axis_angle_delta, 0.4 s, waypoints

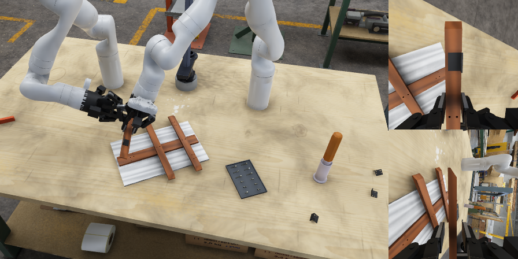R 397 -131 158, -20 89 -41, -13 39 91, 30. L 473 -82 171, 14 -39 -91, 20 -89 41, 24. Camera 1254 307 1014, -69 -15 -71, -21 98 0

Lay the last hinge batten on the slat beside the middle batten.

right position: 1.3 -6.1 2.9; rotation: -0.55 -0.43 -0.71 0.3
left position: 0.2 0.4 -0.1; rotation: 0.58 0.46 0.67 3.0; gripper: 0.0
